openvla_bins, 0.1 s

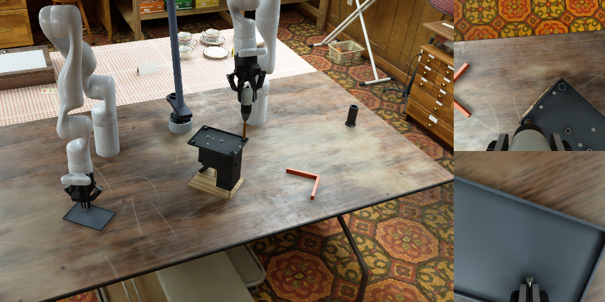R -482 178 1740, -5 81 58, -100 -5 -2, 2. L 68 -186 1700, 5 95 32, -94 15 -30, 36. Camera 1211, 5 -81 -58

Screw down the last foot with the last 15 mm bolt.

128 128 128 128 128 128 0 128 128 128 128 128 128 1
